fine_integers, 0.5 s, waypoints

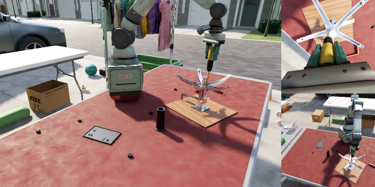R 420 -297 311, -1 1 -100, -35 94 1, 34. Camera -134 -1239 548, 18 90 -40, 98 -19 1
41969,-29687,31122,5506,-30886,-136,3416

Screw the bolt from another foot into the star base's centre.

41959,-29691,30631,5482,-30870,-121,0
